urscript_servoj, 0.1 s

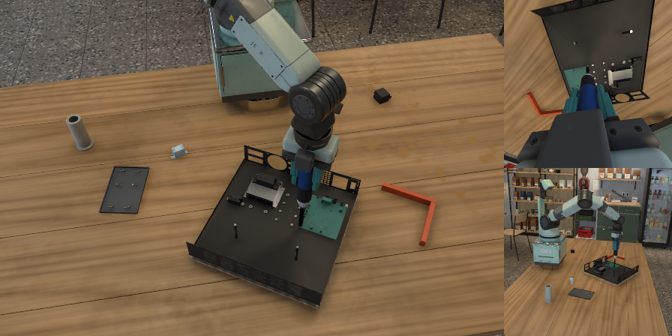R joints 29 54 53 95 -50 58 74, 517 15 196, -1 0 -100, -53 -85 1, 33. Camera 1050 -164 892, -64 8 -76, 15 99 -2
servoj([0.5025, 0.9484, 0.9204, 1.6581, -0.8698, 1.0041, 1.2853])
rq_move(167)

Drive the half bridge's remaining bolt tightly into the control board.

servoj([0.4981, 0.9529, 0.9169, 1.6542, -0.8719, 1.0017, 1.2864])
rq_move(253)
